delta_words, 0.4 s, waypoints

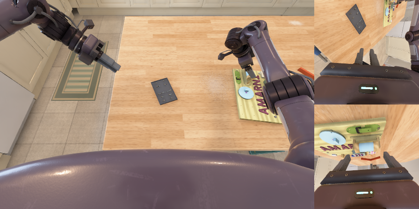R 471 539 495, 70 71 -10, 13 0 99, 102. L -156 402 366, 73 66 -19, 60 -74 -29, 18. Base. Head 0 62. Camera 632, 0 89 46, 100 0 0

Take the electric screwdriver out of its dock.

R left 7 up 21 away 1 tipaway 0 L right 0 B500500500 E500499
